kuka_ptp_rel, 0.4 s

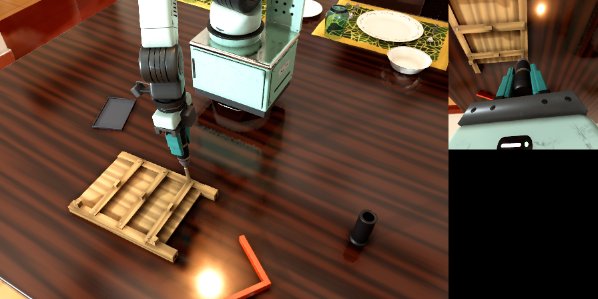R joints 11 36 24 118 -19 33 -74, 402 43 172, -6 6 -100, -98 -17 5, 31. Camera 919 451 813, -61 -34 -71, -49 87 0

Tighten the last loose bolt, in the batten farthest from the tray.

PTP_REL {A1 -5.21, A2 -2.28, A3 -3.50, A4 3.29, A5 -3.17, A6 -3.80, A7 5.72}
GRIP(0.0)
